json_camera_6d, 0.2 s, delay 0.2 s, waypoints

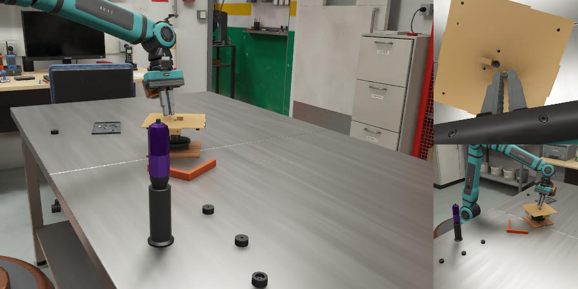R -145 -99 1284, 14 99 0, -88 13 -46, 8. Base. Camera 398, 2 -96 -29
{"arm": {"position": [-0.145, -0.099, 1.284], "rotation": [0.454, -0.069, -0.888, -0.879, 0.127, -0.460], "gripper": 0.008}, "base": [0.000, 0.000, 0.000]}

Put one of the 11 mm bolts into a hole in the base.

{"arm": {"position": [-0.146, -0.096, 1.285], "rotation": [0.454, -0.069, -0.888, -0.879, 0.127, -0.460], "gripper": 0.000}, "base": [0.000, 0.000, 0.000]}
